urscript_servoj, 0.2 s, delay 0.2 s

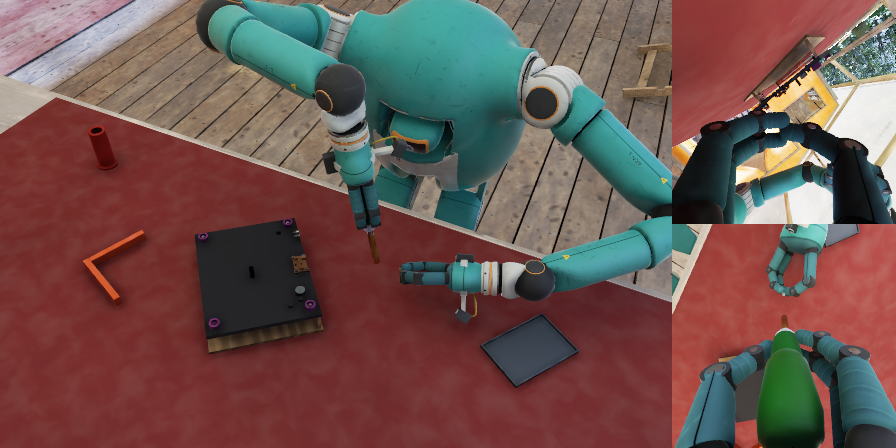R joints 141 46 -86 88 121 -81 36, 488 34 233, -4 19 -98, 81 58 8, 19, tips 0 -18 145, 12 19 146, -12 16 146. L joints 43 73 -33 118 -31 26 -39, 459 98 81, 25 -95 -17, 75 8 65, 0, tips 0 4 129, 12 -3 130, -12 -4 130. Torso joints 360. Base. Camera 1152 301 918, -64 -31 -70, -44 90 1
servoj([2.4565, 0.7961, -1.5031, 1.5410, 2.1061, -1.4113, 0.6233]) # right
rq_move(217) # right
set_thumb([0.000, -0.018, 0.145]) # right
set_index([0.012, 0.019, 0.146]) # right
set_middle([-0.012, 0.016, 0.146]) # right
servoj([0.7456, 1.2779, -0.5730, 2.0627, -0.5491, 0.4543, -0.6881]) # left
rq_move(255) # left
set_thumb([0.000, 0.004, 0.129]) # left
set_index([0.012, -0.003, 0.130]) # left
set_middle([-0.012, -0.004, 0.130]) # left
set_torso([0.360])
set_base([0.000, 0.000, 0.0000])

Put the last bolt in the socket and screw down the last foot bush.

servoj([2.4591, 0.7970, -1.5008, 1.5437, 2.1066, -1.4101, 0.6263]) # right
rq_move(248) # right
set_thumb([0.000, 0.004, 0.135]) # right
set_index([0.012, -0.002, 0.137]) # right
set_middle([-0.012, 0.000, 0.139]) # right
servoj([0.7444, 1.0334, -0.5029, 1.9515, -0.6089, 0.5215, -0.9222]) # left
set_thumb([0.000, 0.000, 0.126]) # left
set_index([0.012, 0.000, 0.128]) # left
set_middle([-0.012, -0.001, 0.128]) # left
set_torso([0.362])
set_base([0.000, 0.000, -0.0001])
